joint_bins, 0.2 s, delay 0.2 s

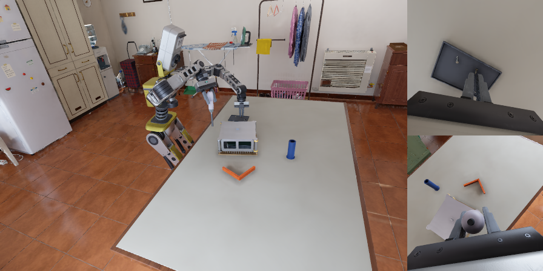R joints 128 47 -97 121 -90 109 -71, 408 -238 352, 42 -39 -82, -68 -73 0, 35. L joints 87 41 -107 83 -90 71 143, 498 235 32, -1 0 -100, 98 19 -1, 7. Torso joints 363. Base. Camera 768 -1410 873, -29 80 -52, 95 29 -9

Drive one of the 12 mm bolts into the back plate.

128 128 128 128 128 128 128 34 126 127 128 126 127 126 127 20 128 128 128 128
